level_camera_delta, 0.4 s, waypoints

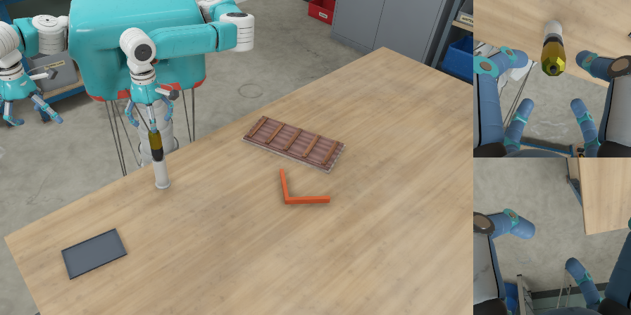R -540 635 845, 0 100 0, -32 0 -95, 46, tips 0 -30 111, 96 0 109, 0 29 111, -96 0 109. L -228 657 861, 1 100 0, 29 0 -96, 65, tips 0 40 123, 40 0 123, 0 -39 123, -40 0 123. Base. Camera 903, 0 68 73, 100 0 0

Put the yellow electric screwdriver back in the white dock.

R500500500t500500500i500500500m500500500r500500500 L499491500500500501501t500500500i500500500m500500501r500500500
